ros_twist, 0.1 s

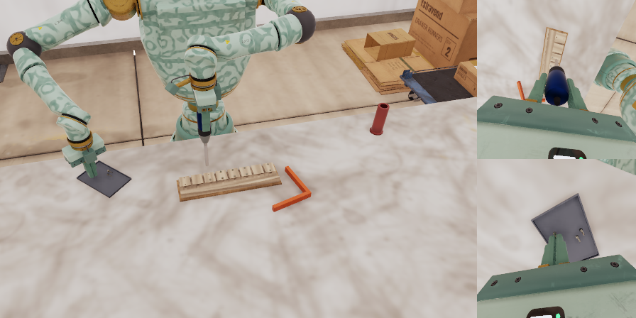R 382 -409 794, 0 0 -100, -49 87 0, 2. L 471 -57 1002, 0 -2 -100, -100 -1 0, 37. Base. Camera 1365 -165 1711, -71 16 -69, 22 98 0

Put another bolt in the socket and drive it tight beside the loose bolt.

right_twist: {linear: {x: -0.001, y: 0.084, z: 0.010}, angular: {x: 0.33, y: -0.09, z: -0.70}}
right_gripper: {position: 0.002}
left_twist: {linear: {x: -0.070, y: -0.017, z: 0.069}, angular: {x: 0.00, y: 0.00, z: 0.00}}
left_gripper: {position: 0.027}
cmd_vel: {linear: {x: 0.000, y: 0.000}, angular: {z: 0.00}}
